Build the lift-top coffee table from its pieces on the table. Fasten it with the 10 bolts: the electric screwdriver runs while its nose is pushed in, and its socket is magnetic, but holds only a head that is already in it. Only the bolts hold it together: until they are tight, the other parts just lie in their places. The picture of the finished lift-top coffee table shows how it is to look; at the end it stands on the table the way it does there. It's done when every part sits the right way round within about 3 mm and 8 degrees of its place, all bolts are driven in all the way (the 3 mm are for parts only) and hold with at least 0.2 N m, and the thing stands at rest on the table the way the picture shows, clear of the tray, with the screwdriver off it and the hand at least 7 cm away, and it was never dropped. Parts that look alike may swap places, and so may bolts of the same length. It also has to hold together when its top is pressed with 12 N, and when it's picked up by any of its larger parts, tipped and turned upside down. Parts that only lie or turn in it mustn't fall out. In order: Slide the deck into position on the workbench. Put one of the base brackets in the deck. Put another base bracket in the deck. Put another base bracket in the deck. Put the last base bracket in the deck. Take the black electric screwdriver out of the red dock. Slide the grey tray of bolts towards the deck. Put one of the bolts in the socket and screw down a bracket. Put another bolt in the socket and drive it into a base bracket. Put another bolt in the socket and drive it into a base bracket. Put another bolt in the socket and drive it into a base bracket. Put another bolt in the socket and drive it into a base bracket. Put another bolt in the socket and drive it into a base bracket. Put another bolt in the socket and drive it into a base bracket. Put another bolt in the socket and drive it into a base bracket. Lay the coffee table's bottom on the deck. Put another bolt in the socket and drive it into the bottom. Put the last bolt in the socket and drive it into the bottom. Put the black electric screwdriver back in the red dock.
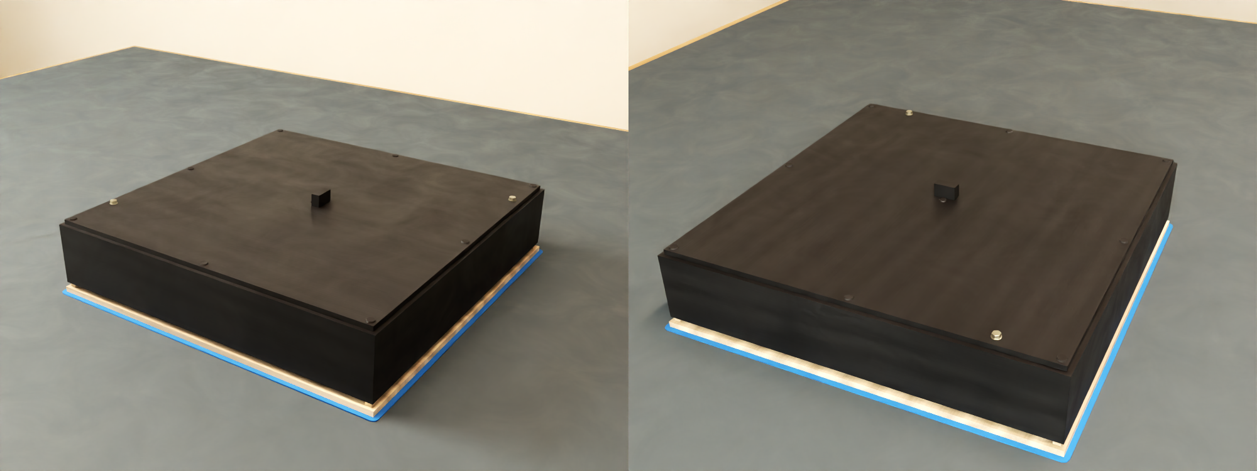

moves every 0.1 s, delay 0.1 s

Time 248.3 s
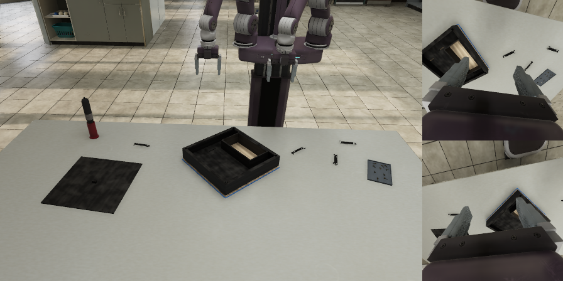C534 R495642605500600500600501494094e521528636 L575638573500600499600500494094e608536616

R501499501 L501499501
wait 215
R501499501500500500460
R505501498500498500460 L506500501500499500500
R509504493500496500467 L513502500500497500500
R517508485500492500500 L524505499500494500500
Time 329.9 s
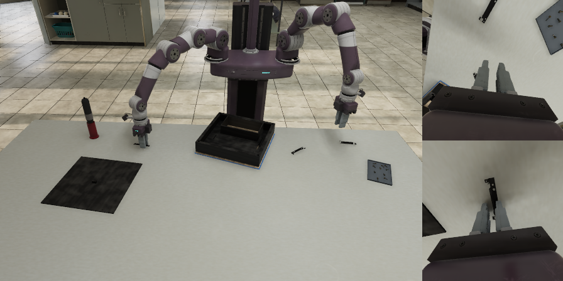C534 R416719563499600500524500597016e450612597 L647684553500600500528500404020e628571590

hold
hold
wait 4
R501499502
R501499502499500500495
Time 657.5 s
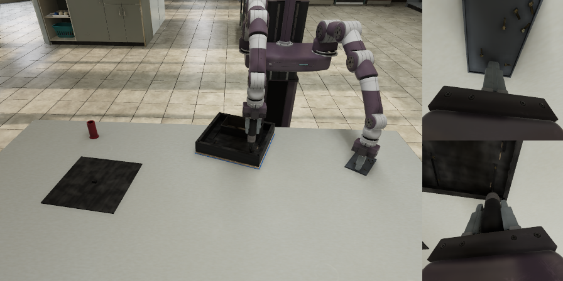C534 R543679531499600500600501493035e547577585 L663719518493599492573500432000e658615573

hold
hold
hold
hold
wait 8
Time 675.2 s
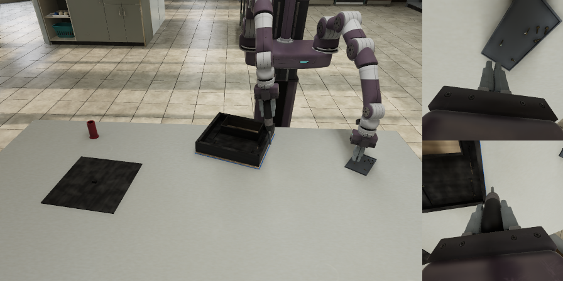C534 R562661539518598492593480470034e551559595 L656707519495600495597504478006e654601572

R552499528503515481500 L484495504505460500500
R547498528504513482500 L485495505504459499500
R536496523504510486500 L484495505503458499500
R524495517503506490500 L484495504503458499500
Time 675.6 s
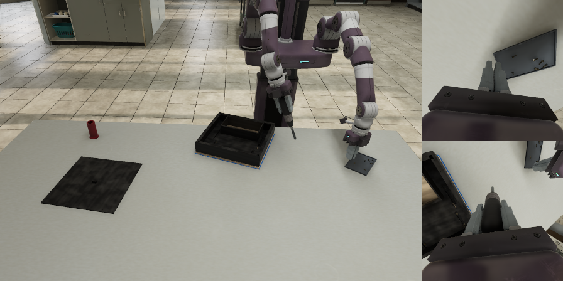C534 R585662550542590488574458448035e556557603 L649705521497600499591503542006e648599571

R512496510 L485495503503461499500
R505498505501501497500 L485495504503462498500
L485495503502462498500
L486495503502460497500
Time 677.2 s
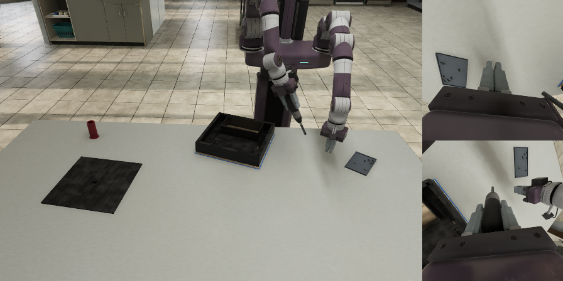C534 R590662554548587488570455444035e557557604 L627699523506599509418499557006e633596571

hold
hold
hold
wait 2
B498507500
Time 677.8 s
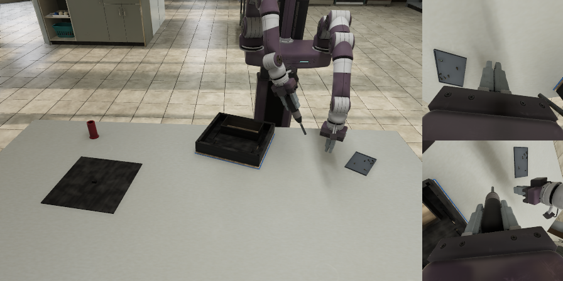C534 R590662553548587488570455444035e557557604 L627699523506599509416500554006e633596571

B495521500
R502498502 B492536499
B489548499
B487554500
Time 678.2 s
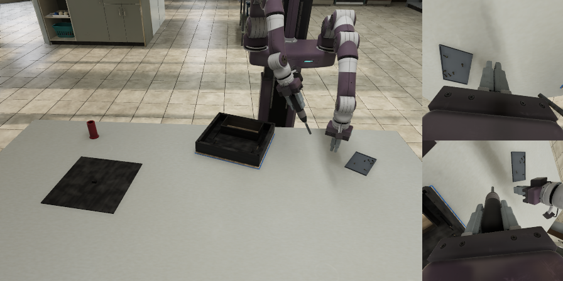C534 R602662556548587488569454444035e570557606 L639699526506599509416500555006e646595573

B487555500
B488551499
B490542499
B494527500
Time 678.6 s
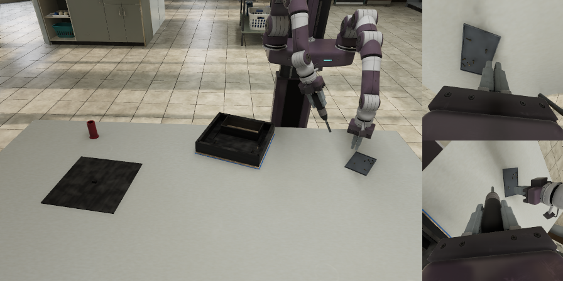C534 R623662559547587488570455444035e587557609 L659699529505599509416500555006e663596576

hold
hold
hold
hold
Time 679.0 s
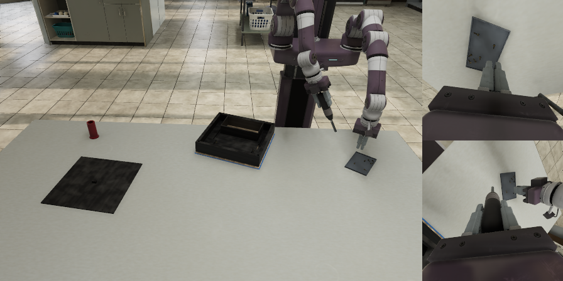C534 R626662560548587488569455444035e594557610 L663699529506599509416500555006e669596577

hold
hold
hold
hold
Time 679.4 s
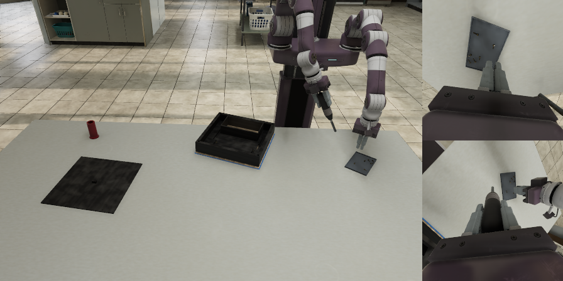C534 R627662560547587488569455444035e594557610 L664699530505599509416500555006e670596577

hold
hold
hold
hold
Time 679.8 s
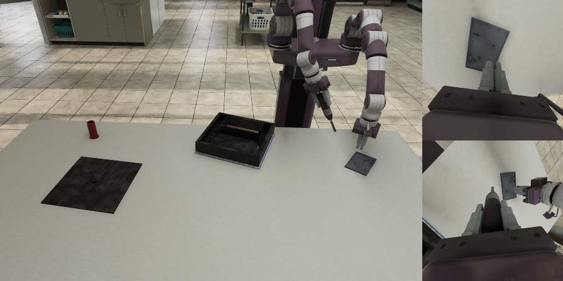C534 R626662560548587488569455444035e594557610 L663699530506599509416500555006e670596577

hold
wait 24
L500500501
L500504501
L501510502
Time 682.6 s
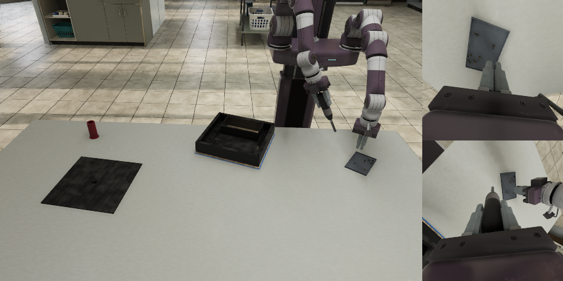C534 R626662560548587488569455444035e594557610 L663699530506599509416500555006e670596577

L502519502
L502524501
L501522502
L501515502
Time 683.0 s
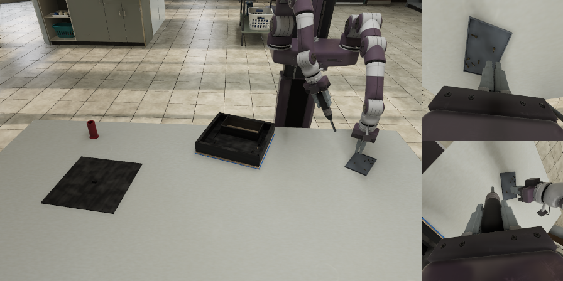C534 R626662560548587488569455444035e594557610 L664706530506599509416500555006e670603576

hold
L500501501
hold
hold
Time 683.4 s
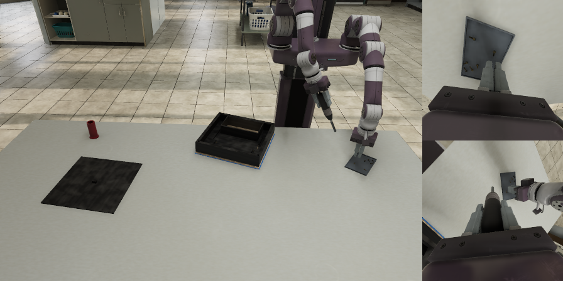C534 R626662560548587488569455444035e594557610 L664710530506599509416500555006e670606577

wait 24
L500500501
L500503501
L500507501500501500500
L500512500
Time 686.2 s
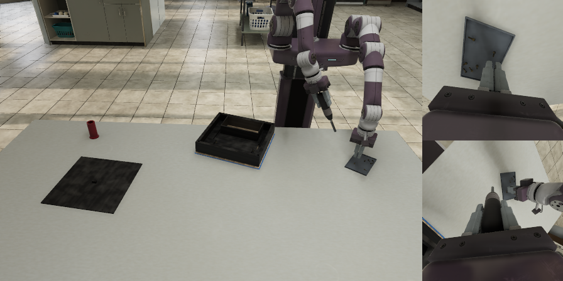C534 R626662560548587488569455444035e594557610 L664711530506599509416500555006e670607577

L500515500
L500513500499501500500
L500509500
L500506501
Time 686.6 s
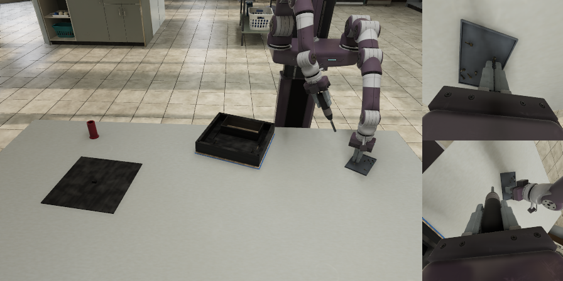C534 R626662560548587488569455444035e594557610 L664717530506599509417500556006e670614577

L499505501
L500504501e500505498
L500502501
hold
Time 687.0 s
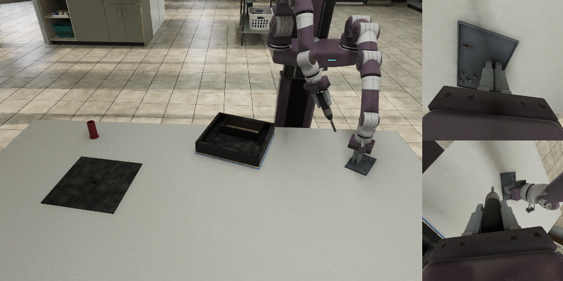C534 R626662560548587488569455444035e594557610 L664719529506599508417500556006e670616577

hold
hold
hold
hold
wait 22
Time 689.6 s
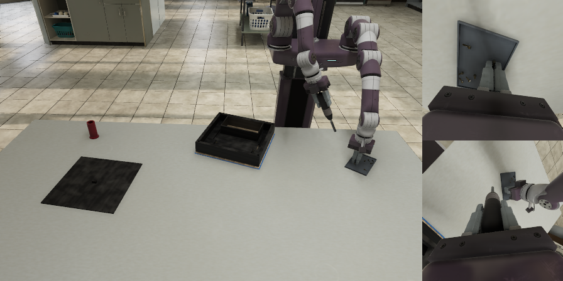C534 R626662560548587488569455444035e594558610 L664719529506600508417500556006e670616577

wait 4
L500501501500500500494
hold
L501500501
hold
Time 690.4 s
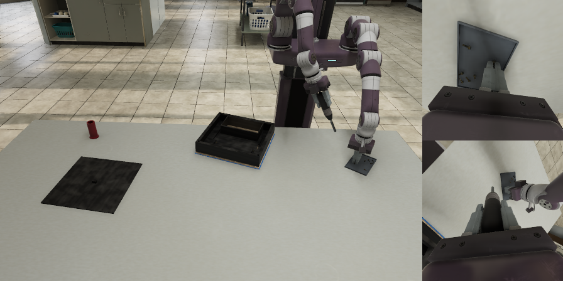C534 R626662560548587488569455444035e594558610 L664719529506600508417500556002e670616577

hold
L500498502
L500495502
L500490501
L500484501
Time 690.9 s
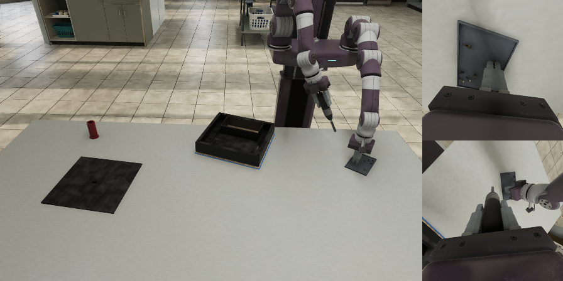C534 R626662560548587488569455444035e594558610 L664719529506599508417500556002e670615577

L501480502
L501478501
L500481501
L500485501
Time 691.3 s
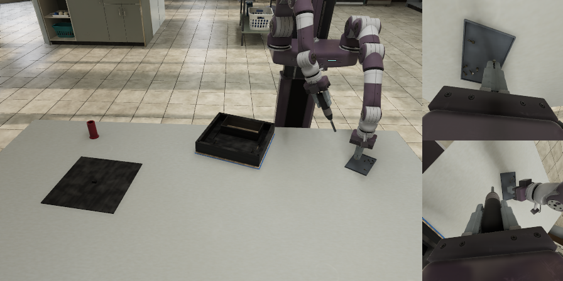C534 R626662560548587488569455444035e594558611 L664711529506600508417500556002e670605576

hold
L500497502
hold
hold
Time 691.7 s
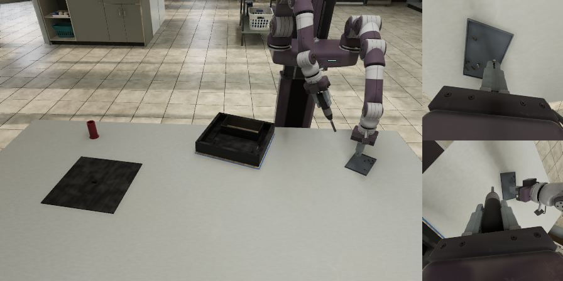C534 R626662560548587488569455444035e594558611 L664708529506599508417500556002e670604576

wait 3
L500499502
L498500505500503503500
R500498501 L495502511500508508500
R500497500 L490504518499515514500
L487504525497521520500
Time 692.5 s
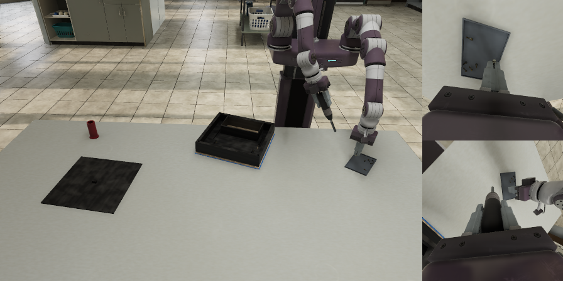C534 R626662560548587488569455444035e594558610 L663709531501600508420496560002e670602576

L484502528494525524500
L484499529491528527500
L484495528486529528500
L485490526481529529500
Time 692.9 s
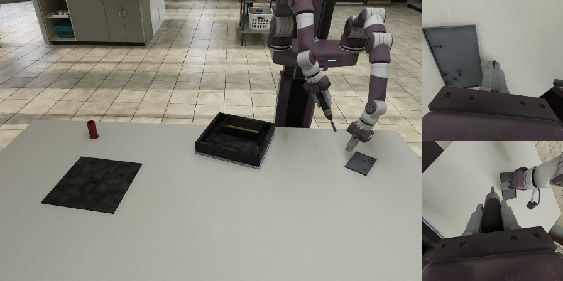C534 R626661559548587488569455444035e594558610 L657710542473596505449482584002e676597579

L488487522477526527500
L492486516476522523500
R500498501 L494488512478516518500
L496492508482511513500
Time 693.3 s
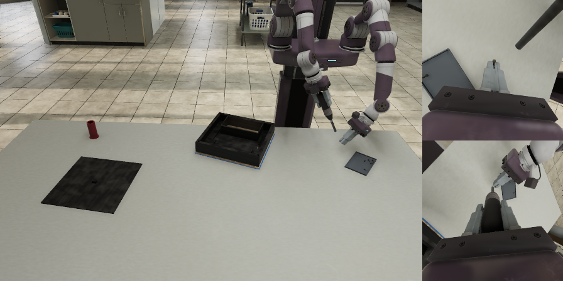C534 R626661559548587488569455444035e594558610 L652706551441581495489498599002e686599589

L497498505489506508500
L498501503495503504500
hold
hold
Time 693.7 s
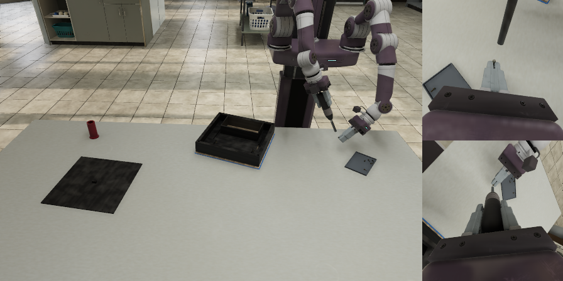C534 R627661559548587488569455444035e594558610 L651704553431571489498514599002e689602592

hold
hold
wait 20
L499498502
L496494502
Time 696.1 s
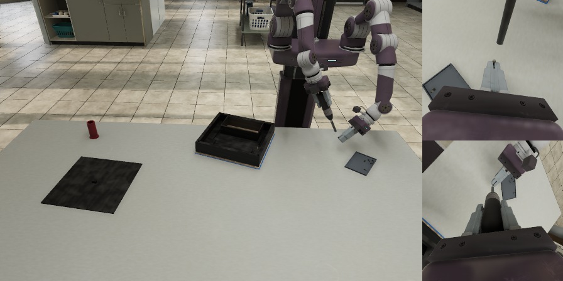C534 R627661559548587488569455444035e594558610 L651704553430571489499515599002e689603592

L494490503
L492488503
L491487504
L492488503
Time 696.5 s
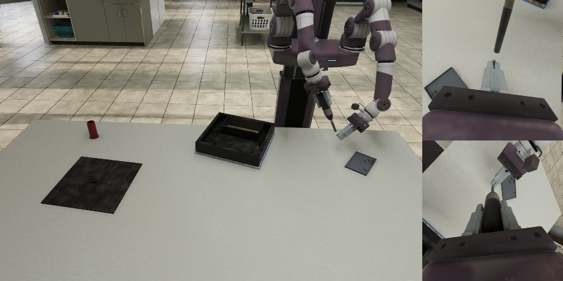C534 R627661559548587488569455444035e594558610 L649701554431571488498515599002e687599593

L494490503
L497492502
hold
L499497501
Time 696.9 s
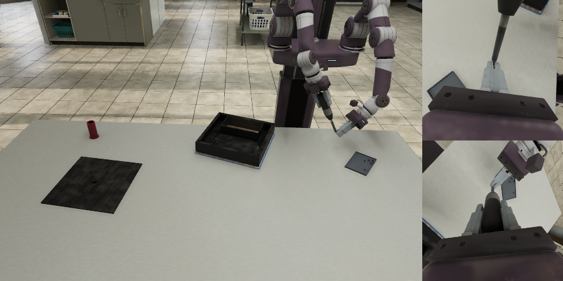C534 R627661559548587488569455444035e594558610 L647697555430571488499515599002e686596594

hold
hold
L500499501
hold
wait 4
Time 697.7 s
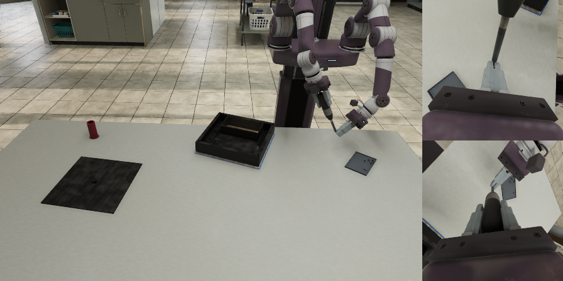C534 R627661559548587488569455444035e594558610 L646697555430571489499515599002e686595594

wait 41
R500498501498497500500
R500499501494491501500
R500499501492486502500
R500499501491484502500
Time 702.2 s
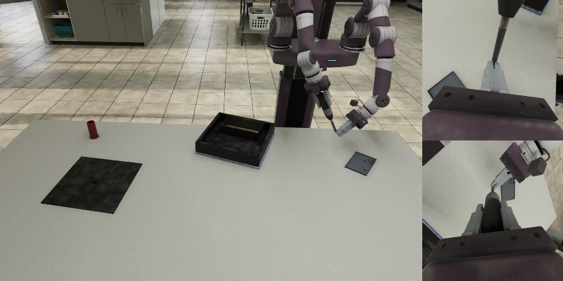C534 R627661559548587488574453452035e594558611 L647697555430571488499515599002e686595594

R500499501490483502500
R500499501490483502500
R500498501490483502500
R500498500491484502500
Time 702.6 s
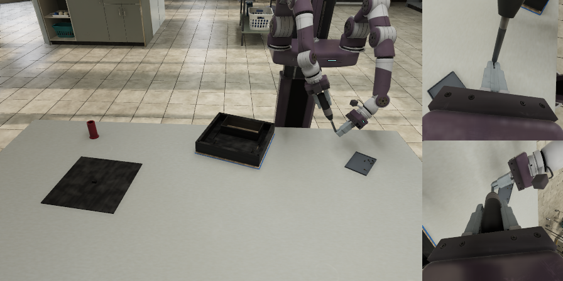C534 R627662559547587488584451478035e594559612 L646697555430571488499515599002e686595594

R500498500491484502500
R500498500490483502500
R501498501490483502500
R502498502490484502500
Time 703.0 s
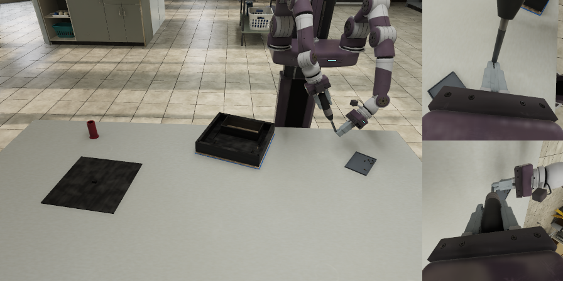C534 R627662559547587488588453506035e594560612 L646697555430571488499515599001e686595594

R501498502490484502500
R500499502491483501500
R500499501491483501500
R500499501491484501500
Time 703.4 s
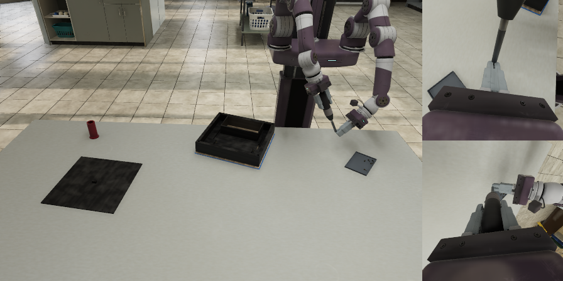C534 R627662559547587488585459533035e594561614 L647697555430571488499515599002e686595594

R500499501491484502500
R500499501490483502500
R500498501490483502500
R500498501490483502500
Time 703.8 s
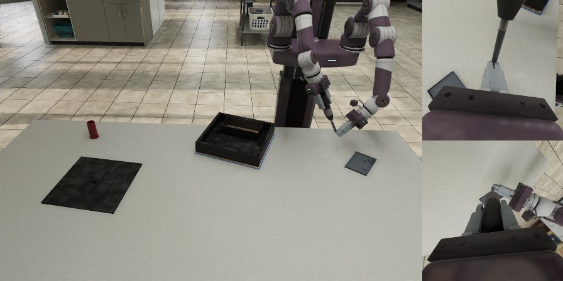C534 R627662559547587488575468558035e593562615 L647697555430571488499515599002e686595594

R501499501491484502500
R501498501491483502500
R500499502490483501500
R500498502490483501500
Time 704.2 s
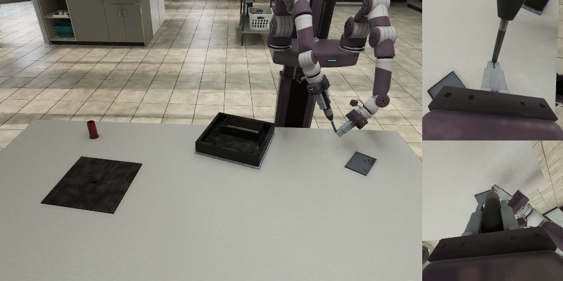C534 R627662559547587488557481580035e593564616 L647697555430571488499515599002e686595594

R500498502491483502500
R501498501491483502500
R501499501491484501500
R500499501491484501500
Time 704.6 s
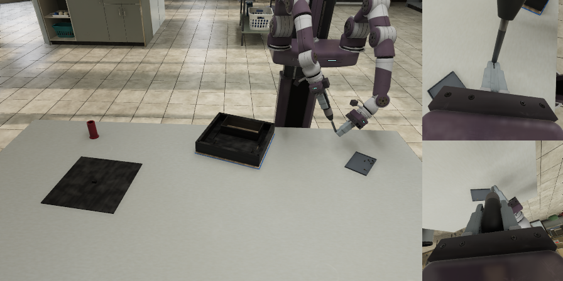C534 R627662559547587487537494593035e593565617 L647697555430571489499515599001e686595594

R500498501491483502500
R500499502491483502500
R500499502492486501500
hold
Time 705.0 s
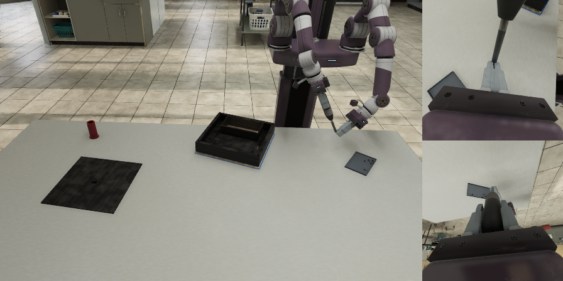C534 R627662559547587488516505599035e593566618 L647697555430571489499515599002e686595594

R500498501499498500500
R501498501
hold
Re501495493
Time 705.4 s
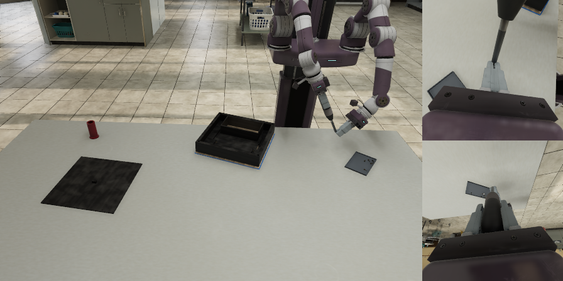C534 R627662559547587487513507599035e593566618 L647697555430571489499515599002e686595594

hold
hold
hold
hold
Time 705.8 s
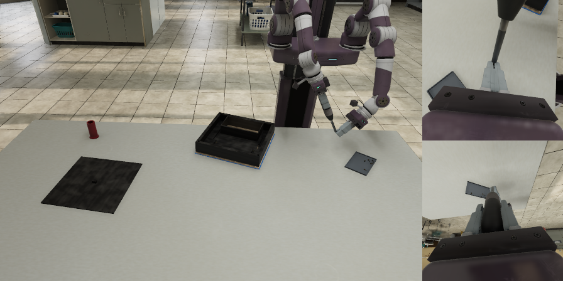C534 R628662559547587487513507599035e593564617 L647697555430571489499515599002e686595594

hold
hold
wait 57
L499499501500500500515
L499500501500500500508
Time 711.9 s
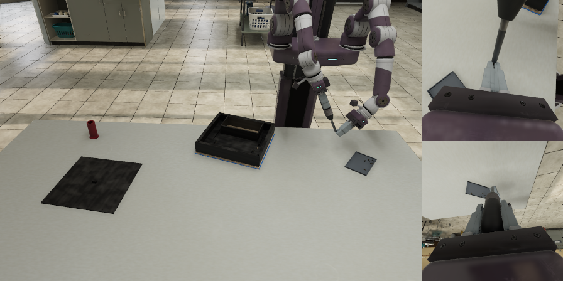C534 R628662559547587487513507599035e593564617 L647697555430571489499515599002e686595594

hold
L501499501
L504497502
R499497501 L507498501499501498500
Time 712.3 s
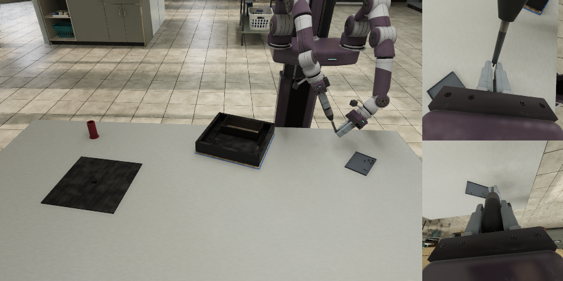C534 R628662559547587488513507599035e593565617 L646697555430571489499515599010e686595594

R498495502 L510502500499503495500
R492492501501503500500e498491497 L514512497500508487500
R485490499503507501500 L517523493502513478503
R477492496506514502500 L519528484501518470503
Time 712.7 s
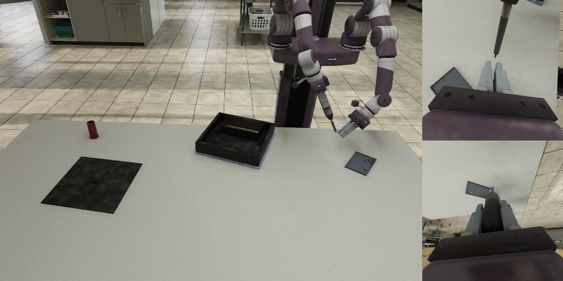C534 R626660560547587487514507599035e593563617 L651699554436576492505515599010e686594592

R469496493508520503500 L521528477500521466495
R462497492510525504500 L523520468497522464500e471510478
R457499493512529505500 L525513461492522463500
R456499494512531505500 L526503454487521463500
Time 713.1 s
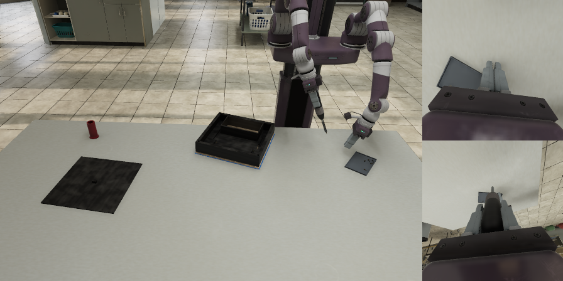C534 R615659557540591486539498592035e590559615 L659710545474597505537505593006e678598582

R457499494511530505500 L524494450482519465500
R458498495510529505500 L521486448478516467500
R459498498510529505500 L516483451476513470500
R459497499509530506500 L510487461479509477500
